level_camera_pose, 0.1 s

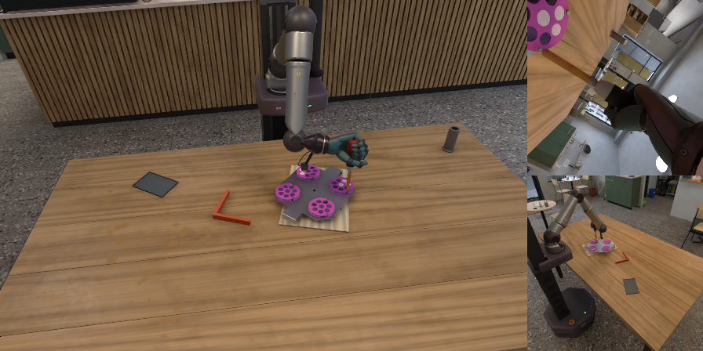R 294 686 905, 71 15 -69, 69 4 72, 0, tips 36 62 103, 20 35 72, 5 34 71, -9 31 66, -22 31 61. Base. Camera 877, -3 62 78, 100 4 0
R573672476571515431569504572000t500500500i500500500m500500500r500500500l500500500 B500500500

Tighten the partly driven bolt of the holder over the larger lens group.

R573672476571516431569504572000t499502499i501511483m500510487r500510487l502510489
